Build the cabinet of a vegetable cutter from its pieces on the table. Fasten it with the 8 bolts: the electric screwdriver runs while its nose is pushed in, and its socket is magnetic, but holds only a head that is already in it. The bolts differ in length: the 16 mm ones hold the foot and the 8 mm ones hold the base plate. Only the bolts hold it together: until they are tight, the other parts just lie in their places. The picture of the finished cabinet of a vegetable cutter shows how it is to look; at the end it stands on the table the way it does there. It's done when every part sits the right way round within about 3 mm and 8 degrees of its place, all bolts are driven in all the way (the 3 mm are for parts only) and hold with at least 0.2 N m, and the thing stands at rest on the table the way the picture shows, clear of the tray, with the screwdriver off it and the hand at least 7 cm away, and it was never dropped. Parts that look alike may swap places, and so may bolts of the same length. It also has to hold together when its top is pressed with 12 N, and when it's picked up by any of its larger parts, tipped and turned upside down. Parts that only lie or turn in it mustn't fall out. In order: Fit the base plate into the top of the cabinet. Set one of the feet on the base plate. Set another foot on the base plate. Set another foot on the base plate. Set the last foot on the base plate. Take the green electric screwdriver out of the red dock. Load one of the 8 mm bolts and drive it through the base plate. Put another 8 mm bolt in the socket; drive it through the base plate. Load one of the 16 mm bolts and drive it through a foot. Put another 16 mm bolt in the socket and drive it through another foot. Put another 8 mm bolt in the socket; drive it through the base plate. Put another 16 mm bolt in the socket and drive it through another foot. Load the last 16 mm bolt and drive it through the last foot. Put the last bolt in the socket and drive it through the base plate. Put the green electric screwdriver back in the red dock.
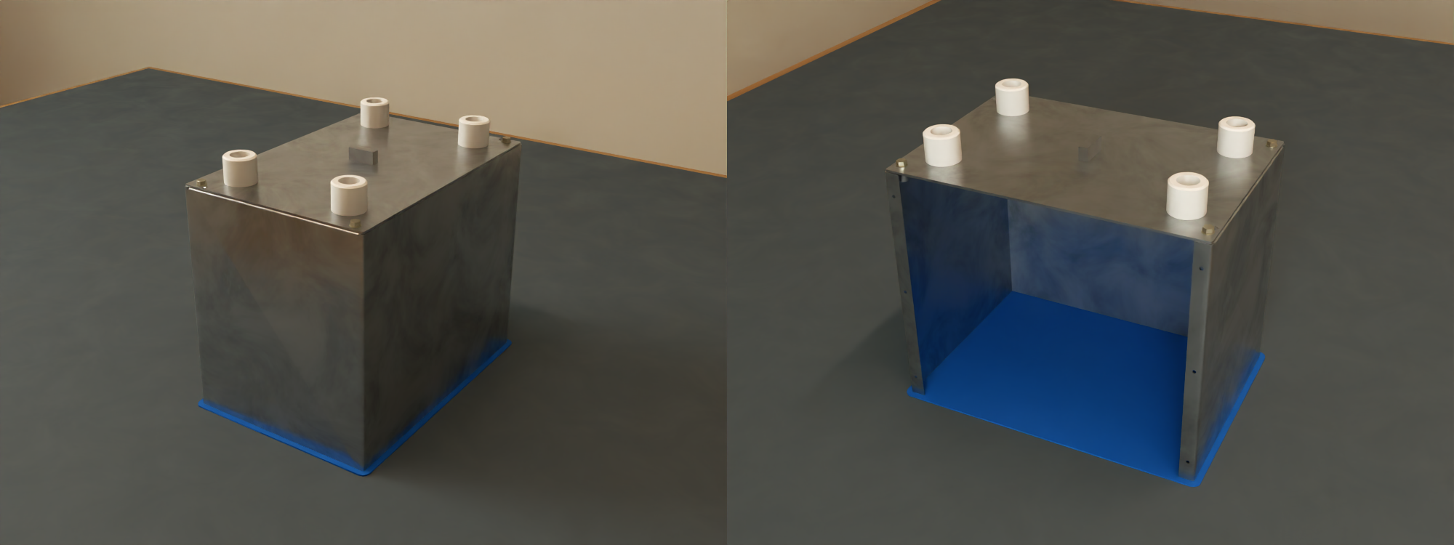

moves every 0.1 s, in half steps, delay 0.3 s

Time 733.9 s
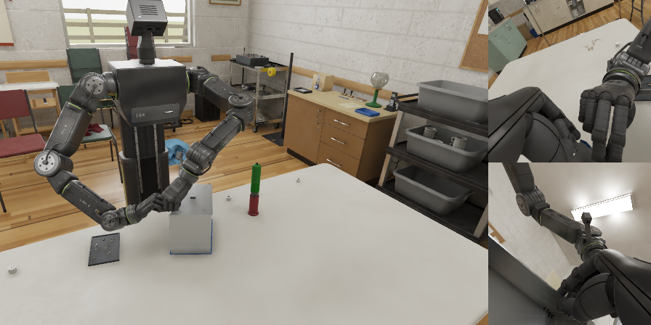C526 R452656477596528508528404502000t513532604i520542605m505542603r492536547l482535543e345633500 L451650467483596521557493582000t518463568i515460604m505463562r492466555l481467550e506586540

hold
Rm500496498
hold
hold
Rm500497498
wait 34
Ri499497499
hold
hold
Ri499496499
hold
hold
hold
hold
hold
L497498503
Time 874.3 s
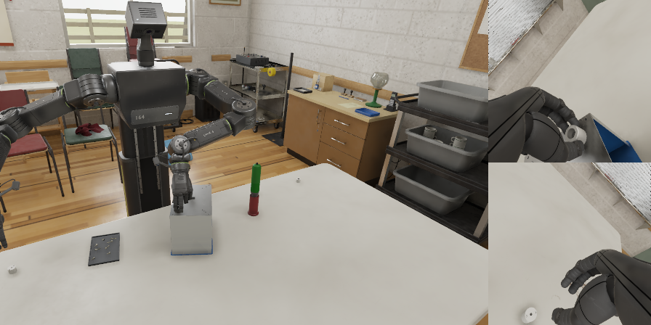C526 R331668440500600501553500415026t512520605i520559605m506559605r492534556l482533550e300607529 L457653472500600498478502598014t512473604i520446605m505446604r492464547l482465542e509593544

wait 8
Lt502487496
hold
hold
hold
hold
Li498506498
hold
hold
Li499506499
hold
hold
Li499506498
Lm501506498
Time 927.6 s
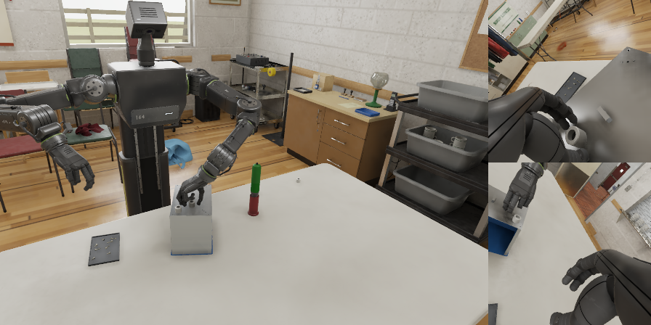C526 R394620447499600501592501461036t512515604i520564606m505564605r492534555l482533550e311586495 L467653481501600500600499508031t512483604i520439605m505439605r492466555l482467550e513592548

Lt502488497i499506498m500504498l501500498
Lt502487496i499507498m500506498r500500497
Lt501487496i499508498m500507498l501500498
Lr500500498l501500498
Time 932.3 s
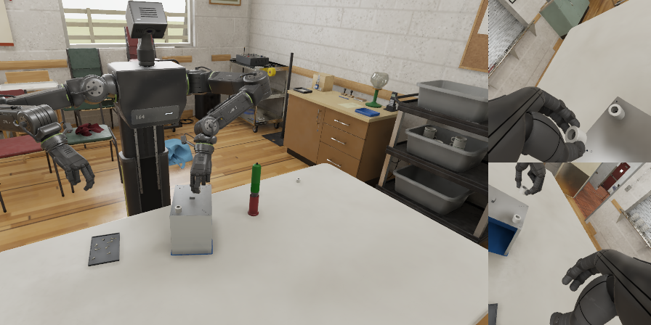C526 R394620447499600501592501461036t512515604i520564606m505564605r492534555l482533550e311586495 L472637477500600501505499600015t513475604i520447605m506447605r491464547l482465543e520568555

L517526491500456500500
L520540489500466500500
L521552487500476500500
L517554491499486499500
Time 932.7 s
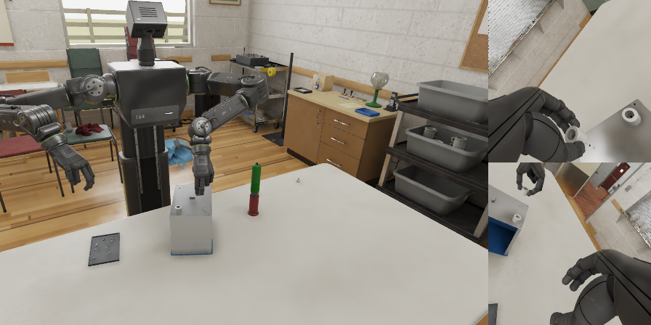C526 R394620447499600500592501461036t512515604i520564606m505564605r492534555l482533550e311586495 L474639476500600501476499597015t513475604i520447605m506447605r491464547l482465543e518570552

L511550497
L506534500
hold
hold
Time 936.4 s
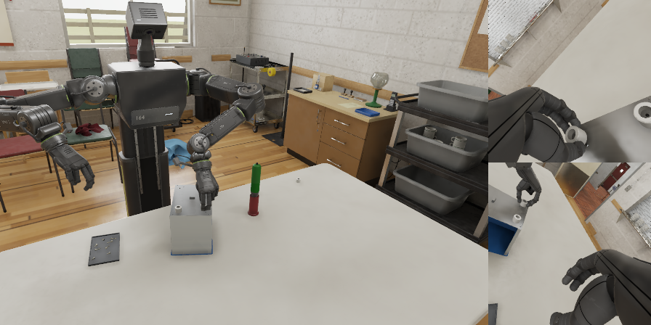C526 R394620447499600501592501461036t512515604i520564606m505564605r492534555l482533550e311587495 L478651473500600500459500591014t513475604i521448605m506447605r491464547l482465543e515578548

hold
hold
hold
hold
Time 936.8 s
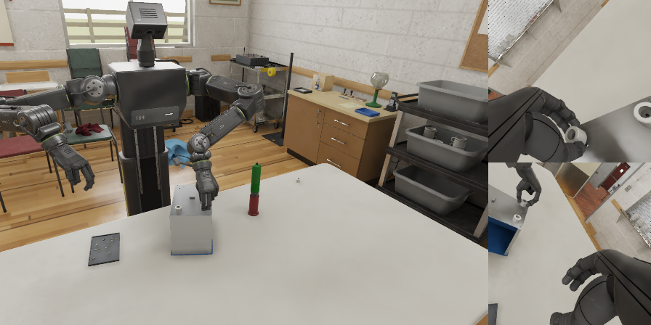C526 R394620447499600501592501461036t512515604i520564606m505564605r492534555l482533550e311587495 L478651473500600500459500591014t512475604i520448605m506447605r491464547l482465543e515578548

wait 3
Lm499507497
hold
hold
Lm500506498
hold
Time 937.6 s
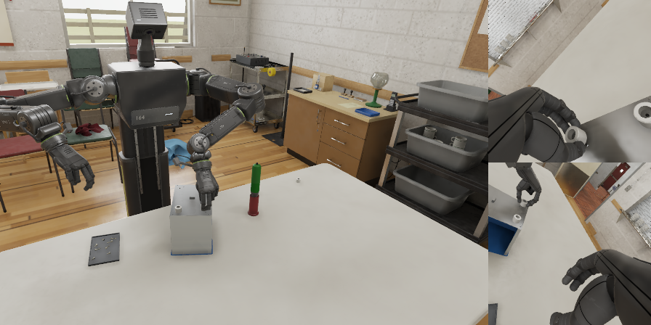C526 R394620447499600501592501461036t512515604i520564606m505564605r492534555l482533550e311587495 L478651473500600500459500591014t512475604i520448605m505447605r491464547l482465543e515578548

hold
hold
hold
L501500504
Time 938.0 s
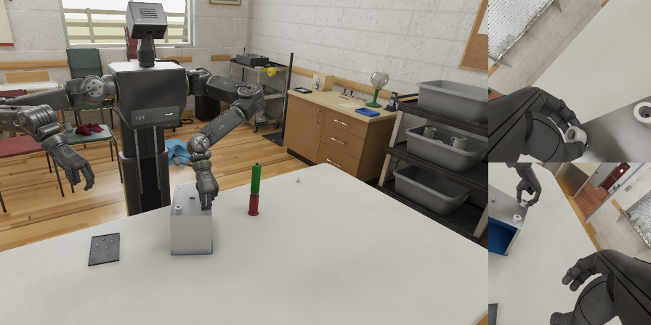C526 R394620447499600501592501461036t512515604i520564606m505564605r492534555l482533550e311587495 L478651473500600500459500591014t512475604i520448605m505447605r491464547l482465543e515578548

L501502504499498501500
L501504504496498501500
L501508504
L501508504496500501500
L501510504
L501508504
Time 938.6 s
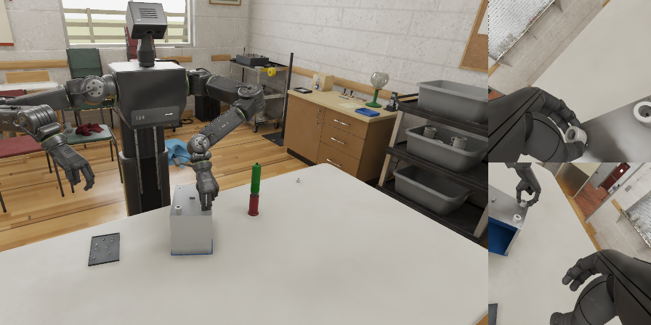C526 R394620447499600501592501461036t512515604i520564606m505564605r492534555l482533550e311587495 L478652474499600499459500591014t512475604i520448605m505447605r491464547l482465543e516579548

L501506504e497498497
hold
L501504504
hold
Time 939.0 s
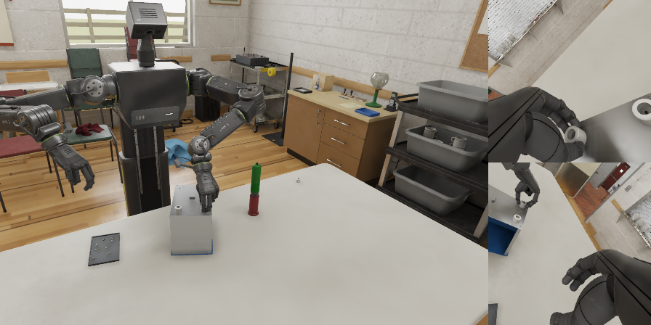C526 R394620447499600501592501461036t512515604i520564606m505564605r492534555l482533550e311587495 L478653474499600498459501591014t513475604i520448605m505447605r491464547l482465543e516580549

hold
hold
hold
hold
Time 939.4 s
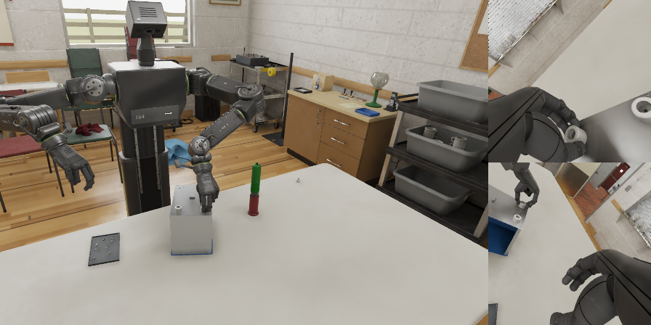C526 R394620447499600501592501461036t512515604i520564606m505564605r492534555l482533550e311587495 L478653474499600498459501591014t513474604i521447605m505447605r491464547l482465543e516579548

hold
hold
hold
hold
hold
Li498507498
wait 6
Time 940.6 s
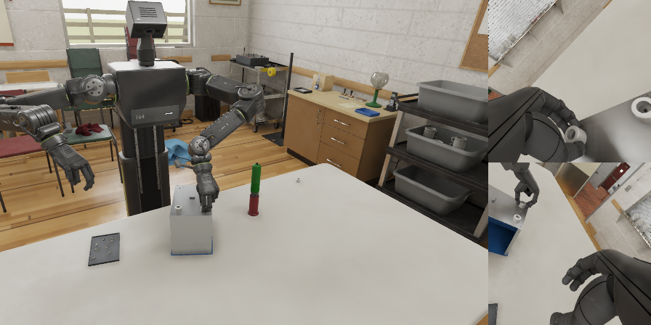C526 R394620447499600501592501461036t512515604i520564606m505564605r492534555l482533550e311587495 L478653474499600498459501591014t513474604i520447605m505447605r491464547l482465543e516579548

hold
hold
hold
hold
hold
Lt500488497
hold
hold
Lt500487496
Li499507498
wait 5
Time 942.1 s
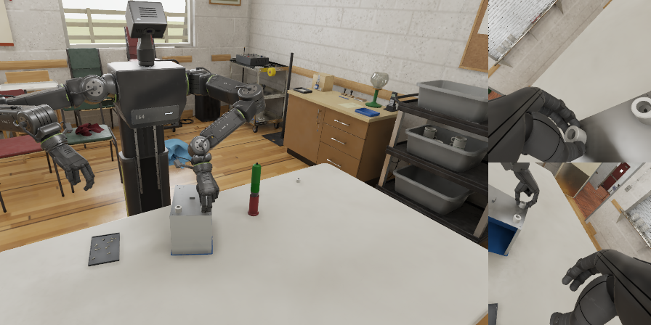C526 R394620447499600501592501461036t512515604i520564606m505564605r492534555l482533550e311587495 L478653474499600498459501591014t513474604i520447605m505447605r491464547l482465543e516579548

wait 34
Lt499487496
hold
hold
hold
Lt500487496
hold
hold
hold
hold
hold
hold
hold
hold
hold
Lt501487496
hold
hold
hold
hold
hold
hold
hold
hold
hold
hold
hold
hold
hold
hold
hold
Lt500487496
hold
hold
hold
hold
hold
hold
hold
hold
hold
hold
hold
hold
hold
hold
hold
Lt500490497i499505498m500504498
Lt500497499i500502499m500501499
Lt500501500i500499500m500499500
Lt500501500i500499500m500499500
Lt500502500i500498500m500498500
L500500503t500502500i500498500m500498500
Lt500506500i500493500m500494500r500501501l500501501
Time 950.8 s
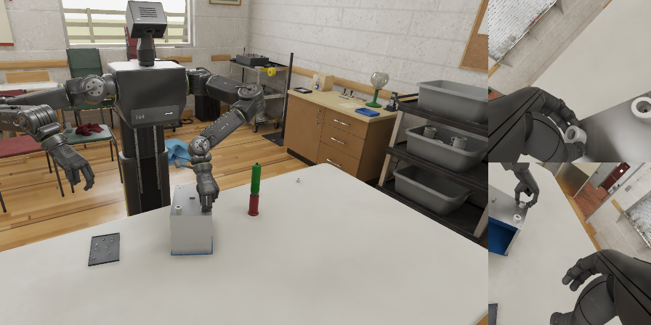C526 R394620447499600501592501461036t512515604i520564606m505564605r492534555l482533550e311587495 L478653474499600498459501591016t512475604i520447605m505446605r491464547l482465543e516579548

Lt500507500i500492500m500493500r500502503l500500502
Li500494500r500501505l500501503
Ll501502505
Lr500500502
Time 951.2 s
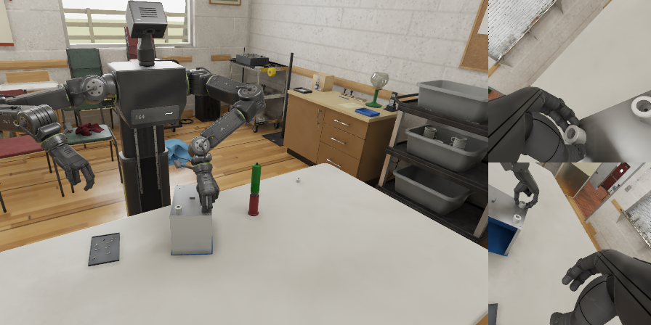C526 R394620447499600501592501461036t512515604i520564606m505564605r492534555l482533550e311586495 L478654474499600498459501591020t512478604i520444605m505444605r491464547l482465543e516579548

Lr500500502l500500502
Ll500500501
Lr500500502l500500502
L500496503
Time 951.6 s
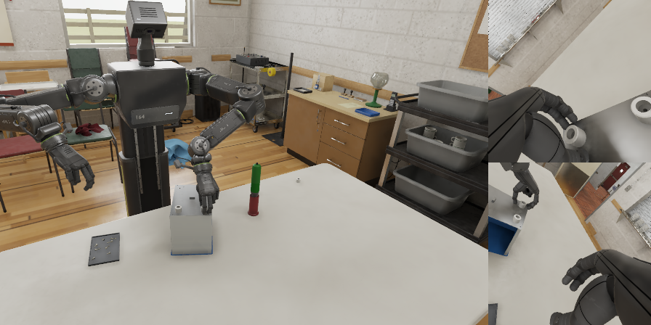C526 R394620447499600501592501461036t512515604i520564606m505564605r492534555l482533550e311586495 L478654474499600498459501591033t512484604i520437605m505438605r491466552l482467548e516579548

L500490503r500500502
L501484501
L501472504500504500500
L503464506500508500500t500502500i500498500m500498500
L499456510500520500500
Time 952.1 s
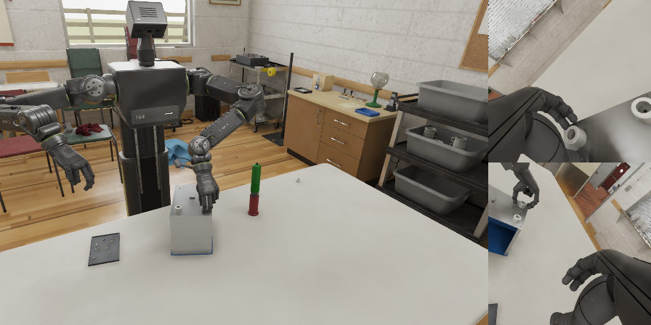C526 R394620447499600501592501461036t512515604i520564606m505564605r492534555l482533550e311586495 L478653474499600498459501591034t512484604i520437605m505438605r491466555l482467550e516579548

L496456516500530500500
L493458524500540500500
L489462534500546500500e523466534
L485470544500548500500
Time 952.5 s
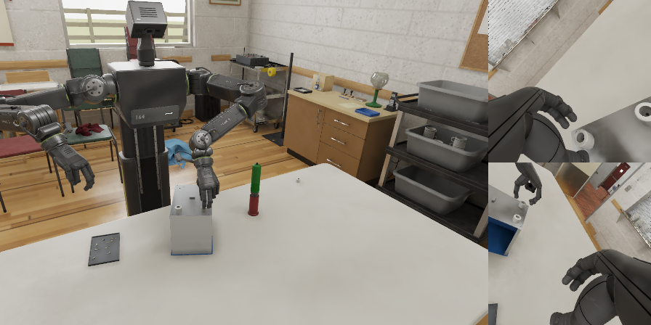C526 R394620447499600501592501461036t512515604i520564606m505564605r492534555l482533550e311586495 L478647475499600498465501594037t512485604i520436605m505436605r491466555l482467550e517576550

L481476554500550500500
L479480564500550500500
L479486572500552500500
L480492581501552501500e524476549
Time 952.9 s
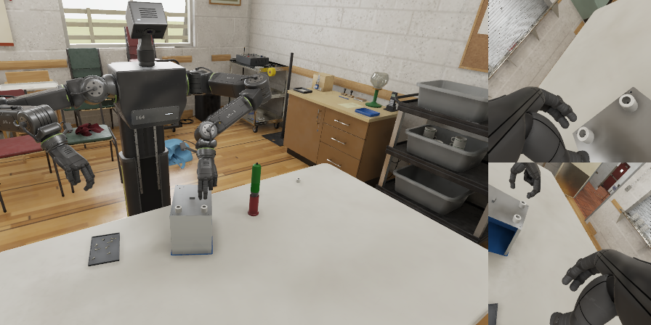C526 R394620447499600501592501461036t512515604i520564606m505564605r492534555l482533550e311587495 L476642480499600498490502599037t512486604i520436605m505436605r491466555l482467550e521571556

L478498585500552500500
L480504592503552500500
L481510596501552499500
L485514601503552500500
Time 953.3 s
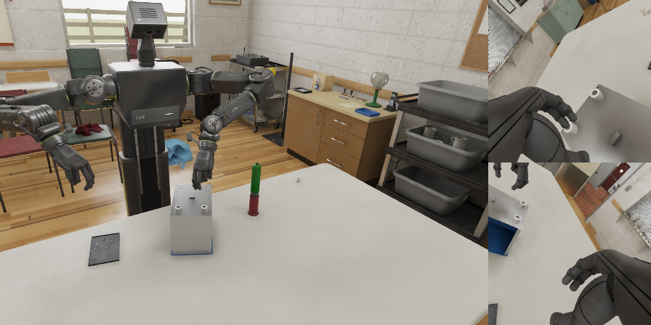C526 R394620447499600501592501461036t512515604i520564606m505564605r492534555l482533550e311587495 L472639491499600498519502598037t512486604i520436605m505436605r491466555l482467550e526568564

L490518605501550501500
L494522606501550501500e520504565
L497526606500552500500e522516569
L502532609501552499500e520526573
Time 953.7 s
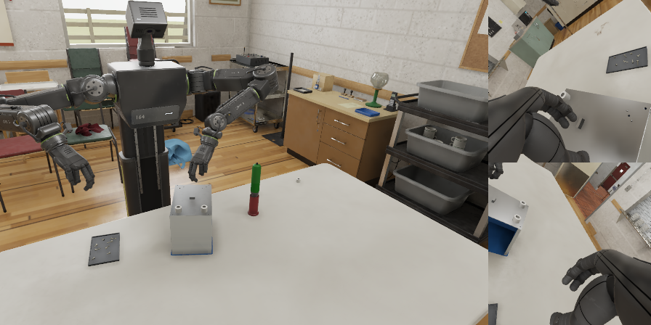C526 R394620447499600501592501461036t512515604i520564606m505564605r492534555l482533550e311587495 L470641505499600499543501590037t512486604i520436605m505436605r491466555l482467550e530565573

L509536607503552500500e519530578
L518540607503552500500e515538585
L525540600503552500500e512546590
L533542597501552499500e505554595
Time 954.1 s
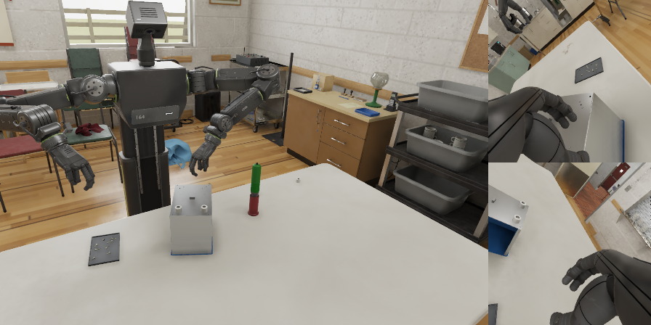C526 R394619447499600501592501461036t512515604i520564606m505564605r492534555l482533550e311587495 L469645524500600499570501571037t512486604i520436605m505436605r491466555l482467550e533567584

Re501502499 L542542592501552499500e499556595
L552544587503552500500e495554591
Re501494499 L560546584503552500500
L571550581503550500500e488532569
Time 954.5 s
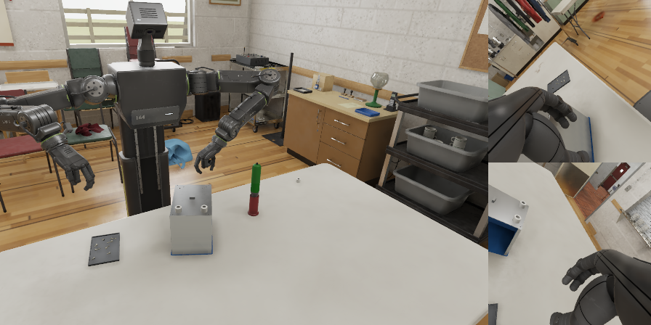C526 R394620448499600501592501461036t512515604i520564606m505564605r492534555l482533550e311587495 L474652540500600499588500548037t512486604i520436605m505436605r491466555l482467550e536574599

L580550578503546500500
L590554574503538500500
L600554567501528499500
L607556563501518499500
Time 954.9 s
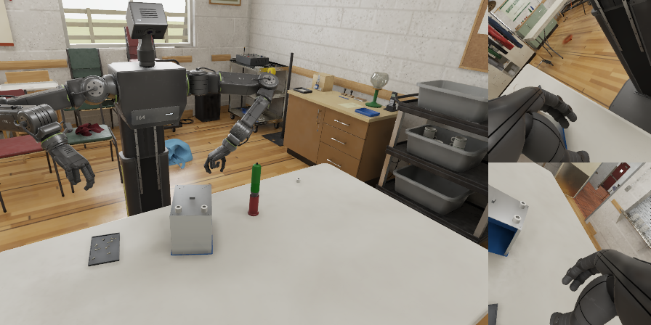C526 R394619448499600500592501461036t512515604i520564606m505564605r492534555l482533550e311587495 L484659553500600499598500522037t512486604i520436605m505436605r491466555l482467550e534581614

L614558558501510499500
L619558555
L624558551
L621560546e505510480
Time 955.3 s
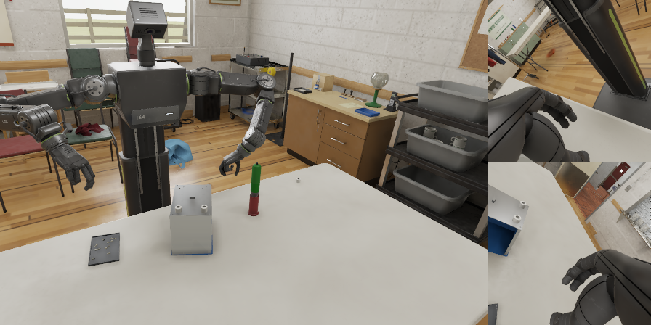C526 R394620448499600500592501461036t512515604i520564606m505564605r492534555l482533550e311587495 L500668563500600499600500506037t512486604i520436605m505436605r491466555l482467550e532583622

L611562539
L588560527
L562556519
L534542511
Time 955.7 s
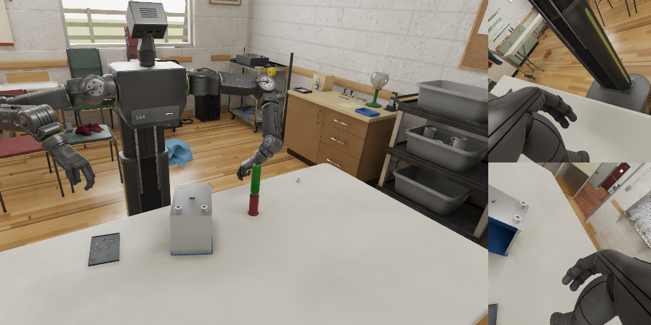C526 R395619448499600500592501461036t512515604i520564606m505564605r492534555l482533550e311587495 L520678571499600500600501505037t512486604i520436605m505436605r491466555l482467550e532585623

L516528507
hold
hold
hold
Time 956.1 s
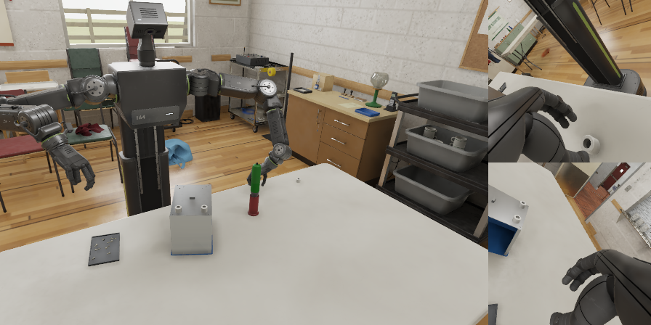C526 R395619448499600500592501461036t512515604i520564606m505564605r492534555l482533550e311587495 L530686574499600500600501505037t512486604i520436605m505436605r491466555l482467550e533588617

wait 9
L499500501500502500500
hold
hold
hold
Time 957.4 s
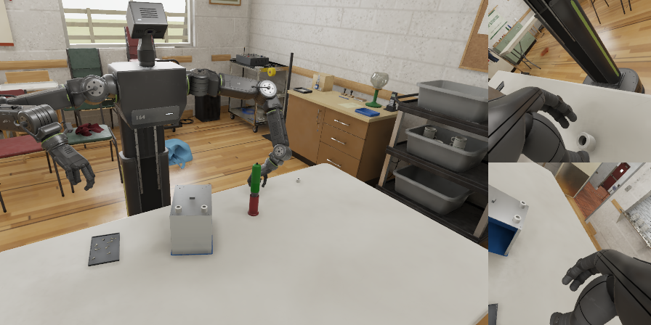C526 R395619448499600500592501461036t512515604i520564606m505564605r492534555l482533550e311587495 L530688574500600500600500505037t512486604i520436605m505436605r491466555l482467550e533589616

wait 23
L500502500
L500510500
L500520500
L499528499501500499500
L499530499
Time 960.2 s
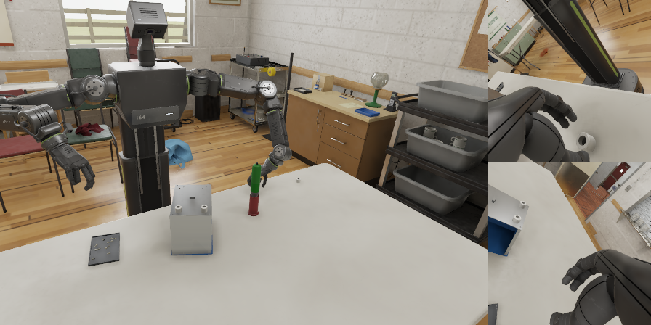C526 R395619448499600500592501461036t512515604i520564606m505564605r492534555l482533550e311587495 L530688574500600500600500504037t512486604i520436605m505436605r491466555l482467550e533589616

L499526499
hold
L499508501
hold
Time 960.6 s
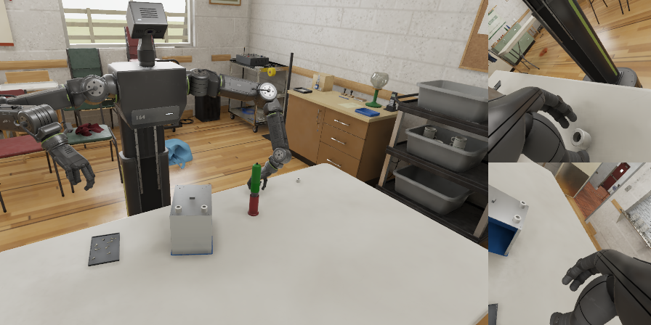C526 R395619448499600500592501461036t512515604i520564606m505564605r492534555l482533550e311587495 L530692574500600501600500504037t512486604i520436605m505436605r491466555l482467550e533591613

hold
Lt500499500
Lt500494500i500506500m500505500
Lt500488500i500512500m500511500
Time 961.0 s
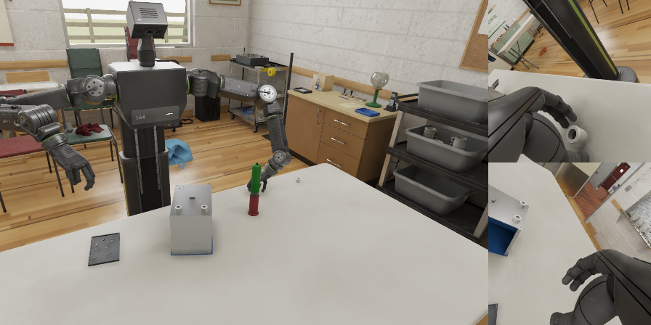C526 R395619448499600500592501461036t512515604i520564606m505564605r492534555l482533550e311587495 L530694574501600501600499504037t512486604i520436605m505436605r491466555l482467550e533593612

Lt500488500i500512500m500511500
Lt501499500i499501500m500501500
Lt501495499i499503499m500502499r500500499l500500499
Lt501490497i499505498m500504498r500500498l501500498
Lt501485496i499508498m500507498
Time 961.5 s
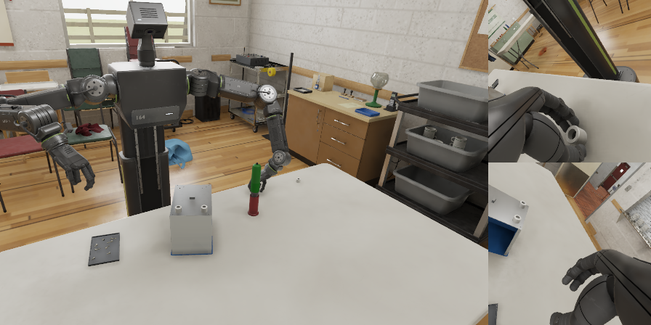C526 R395619448499600500592501461036t512515604i520564606m505564605r492534555l482533550e311587495 L530694574501600501600499504019t512476604i521445605m505445605r491466555l482467550e533593612

Lr500500498l501500498
Li499507498r500500498l500500498
Lm500506498r500500498
Lr500500498l500500498
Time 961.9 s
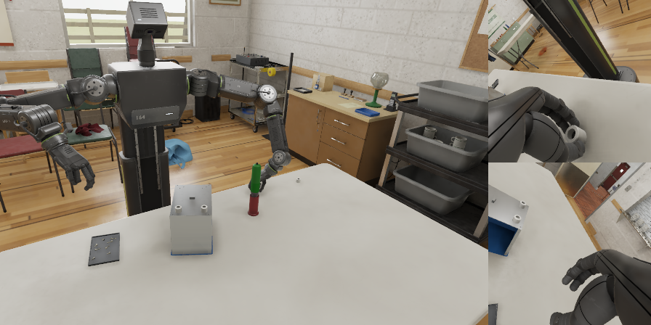C526 R395620448499600500592501461036t512515604i520564606m505564605r492534555l482533550e311587495 L530694574501600501600499504015t513474604i520446605m505446604r491466554l482467549e533593612

Lr500500498
Lr500500498l500499498
L499496501t502488496r500499498
L499488501r500499498l500499498
